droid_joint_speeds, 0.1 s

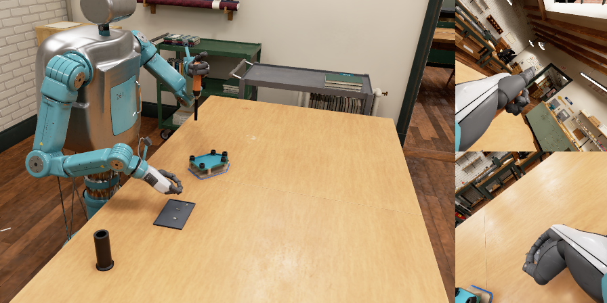R joints -8 17 8 125 36 -59 75, 448 -229 79, 40 80 -45, 69 -59 -42, 0, tips 19 41 105, 19 54 107, 7 45 63. L joints 52 12 -42 119 48 -38 96, 432 -121 441, -27 -96 12, -96 26 -5, 0, tips 66 -94 79, 22 -36 64, 5 -34 61. Torso joints 280. Base. Camera 862 -1297 783, -21 87 -45, 97 25 4

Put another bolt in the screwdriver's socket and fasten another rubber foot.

[-0.03, 0.27, -0.10, -0.37, 1.09, 0.68, -0.75, 1.00, 0.000, 0.000, 0.000, 0.000, 0.000, 0.000, 0.000, 0.000, 0.000, 0.00, 0.00, 0.00, -0.01, 0.00, 0.00, 0.00, 1.00, 0.000, 0.000, 0.000, 0.000, 0.000, 0.000, 0.000, 0.000, 0.000, 0.000, 0.000, 0.000, 0.00]
